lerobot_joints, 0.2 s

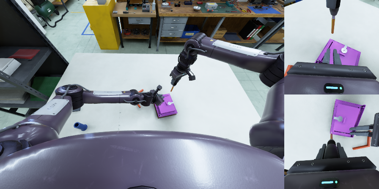R joints 91 43 -102 87 -77 0 107, 533 -232 220, 3 2 -100, -46 89 0, 34. L joints 56 19 -101 91 -9 -31 -109, 466 -151 124, 44 -61 -65, -82 -58 -1, 10. Torso joints 822. Base. Head 0 60. Camera 124 -2 755, 50 0 -87, 0 -100 0
{"right_j1.pos": 90.7, "right_j2.pos": 42.9, "right_j3.pos": -101.7, "right_j4.pos": 87.2, "right_j5.pos": -76.7, "right_j6.pos": 0.5, "right_j7.pos": 106.8, "right_grip.pos": 31, "left_j1.pos": 56.5, "left_j2.pos": 19.1, "left_j3.pos": -101.1, "left_j4.pos": 91.4, "left_j5.pos": -9.1, "left_j6.pos": -30.9, "left_j7.pos": -108.6, "left_grip.pos": 9, "t1.pos": 821.7, "forward.pos": 0.0, "left.pos": 0.0, "turn_left.pos": 0.0, "pan.pos": 0.0, "tilt.pos": 60.0}

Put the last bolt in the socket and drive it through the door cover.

{"right_j1.pos": 90.8, "right_j2.pos": 42.9, "right_j3.pos": -101.7, "right_j4.pos": 87.2, "right_j5.pos": -76.8, "right_j6.pos": 0.5, "right_j7.pos": 106.8, "right_grip.pos": 0, "left_j1.pos": 56.3, "left_j2.pos": 19.7, "left_j3.pos": -100.8, "left_j4.pos": 91.8, "left_j5.pos": -9.5, "left_j6.pos": -31.0, "left_j7.pos": -108.0, "left_grip.pos": 9, "t1.pos": 821.8, "forward.pos": 0.0, "left.pos": 0.0, "turn_left.pos": 0.0, "pan.pos": 0.0, "tilt.pos": 60.1}
